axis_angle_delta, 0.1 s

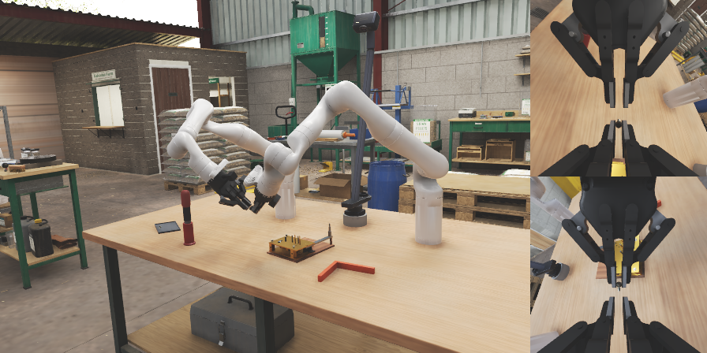R 487 -189 939, -41 57 -71, 87 0 -50, 11. L 480 -130 927, -36 -67 -65, -87 -1 50, 8. Camera 1568 829 1297, -75 -63 -18, -64 77 -5

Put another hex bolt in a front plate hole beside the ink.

right position: 0.0 -0.1 0.1; rotation: -0.56 0.63 -0.53 0.5
left position: -0.1 0.1 -0.1; rotation: 0.59 -0.55 -0.59 0.4; gripper: 0.0
